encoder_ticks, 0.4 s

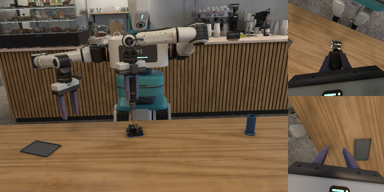R joints 74 76 -70 123 -90 96 -13, 361 -331 108, 0 1 -100, 87 -50 0, 60. L joints 111 10 -95 98 111 -86 117, 373 -23 192, -1 -1 -100, -50 86 0, 31. Torso joints 289. Base. Camera 1406 72 552, -94 -4 -33, -3 100 -4
2894,2909,1253,3452,1021,3141,1902,60,3313,2163,970,3167,3309,1067,3376,31,289,0,0,2048

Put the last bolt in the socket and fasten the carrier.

2894,2909,1253,3452,1021,3140,1902,60,3303,2165,963,3172,3298,1076,3378,21,289,0,0,2048
